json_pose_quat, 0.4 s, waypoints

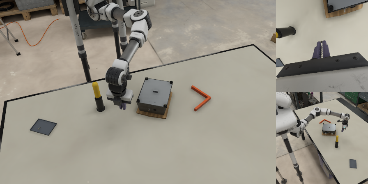R 828 -23 139, -11 8 -99, 55 84 1, 6. Base. Camera 1525 -130 954, -67 18 -72, 30 95 -4
{"arm": {"position": [0.828, -0.023, 0.139], "rotation": [0.066, -0.285, -0.956, -0.023], "gripper": 0.006}, "base": [0.000, 0.000, 0.000]}

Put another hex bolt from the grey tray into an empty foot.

{"arm": {"position": [0.803, 0.065, 0.139], "rotation": [0.173, -0.328, -0.926, -0.068], "gripper": 0.000}}
